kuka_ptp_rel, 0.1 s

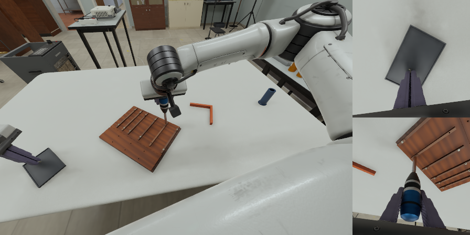R joints 104 30 -100 117 -114 84 -83, 509 -102 171, 55 -7 -83, 13 99 0, 37. L joints 80 63 -90 77 88 -80 87, 497 456 26, 0 0 -100, -96 29 0, 2. Torso joints 298. Base. Head -20 50. Camera 143 -26 503, 60 -22 -77, -34 -94 0

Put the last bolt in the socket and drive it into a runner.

R: PTP_REL {A1 -0.06, A2 0.10, A3 -0.06, A4 0.01, A5 -0.10, A6 -0.09, A7 -0.05}
R: GRIP(27.4)
L: GRIP(0.0)
